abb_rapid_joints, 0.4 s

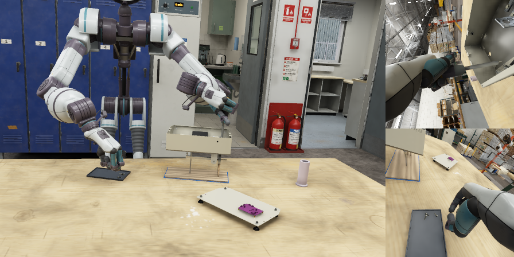R joints 64 16 -43 63 56 -59 -17, 860 -30 46, -7 9 -99, 75 66 1, 0, tips 24 46 133, 27 70 135, 9 54 93. L joints 54 40 -38 99 -23 -92 7, 773 479 267, -2 91 -41, -99 -7 -12, 0, tips 85 -118 98, 31 -44 88, 7 -48 78. Torso joints 517. Base. Camera 2123 27 532, -95 19 -24, 18 98 6
T_ROB_R: MoveAbsJ [64.0,16.4,-42.7,62.9,56.0,-58.8,-16.7], vmax, fine, tool0;
T_ROB_R: g_MoveTo 0.0;
T_ROB_R: Set_thumb [23.7,45.8,133.4];
T_ROB_R: Set_index [27.3,70.4,135.1];
T_ROB_R: Set_middle [8.6,54.2,92.9];
T_ROB_L: MoveAbsJ [53.5,40.4,-37.6,99.2,-22.6,-91.9,7.1], vmax, fine, tool0;
T_ROB_L: g_MoveTo 0.0;
T_ROB_L: Set_thumb [85.0,-117.7,97.9];
T_ROB_L: Set_index [31.2,-44.2,87.7];
T_ROB_L: Set_middle [6.9,-48.3,78.0];
Set_torso [517.5];
Set_base [0.0,0.0,0.0];

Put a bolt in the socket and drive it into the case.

T_ROB_R: MoveAbsJ [64.1,16.3,-42.7,62.7,56.0,-58.8,-16.7], vmax, fine, tool0;
T_ROB_R: Set_thumb [23.7,45.7,133.4];
T_ROB_R: Set_index [26.9,70.3,135.1];
T_ROB_R: Set_middle [8.5,54.2,93.0];
T_ROB_L: MoveAbsJ [53.7,40.7,-38.3,98.9,-22.2,-91.8,8.0], vmax, fine, tool0;
T_ROB_L: Set_thumb [83.1,-117.4,99.1];
T_ROB_L: Set_index [31.1,-44.9,83.6];
T_ROB_L: Set_middle [6.8,-51.6,73.6];
